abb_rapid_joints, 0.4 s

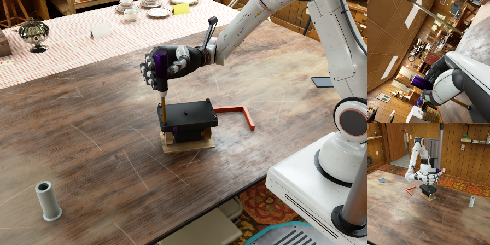R joints -7 31 110 54 117 -84, 479 334 298, -70 70 14, 71 71 -2, 27, tips 21 38 177, 30 86 178, 6 86 178, -18 86 172, -39 83 155. Torso joints 428. Camera -271 785 766, 66 -46 -60, -58 -82 0
MoveAbsJ [-6.8,30.9,110.2,53.7,116.6,-84.3], vmax, fine, tool0;
g_MoveTo 27.3;
Set_thumb [20.8,37.6,176.8];
Set_index [30.4,86.3,177.9];
Set_middle [5.8,86.2,178.0];
Set_ring [-18.3,85.5,172.2];
Set_little [-39.1,83.3,154.9];
Set_torso [428.1];

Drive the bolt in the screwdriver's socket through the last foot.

MoveAbsJ [-6.8,31.5,110.1,53.6,116.7,-84.8], vmax, fine, tool0;
g_MoveTo 12.7;
Set_thumb [23.9,74.7,164.8];
Set_index [28.9,64.4,169.2];
Set_middle [6.4,75.1,173.7];
Set_ring [-17.3,81.5,171.2];
Set_little [-39.0,83.3,154.9];
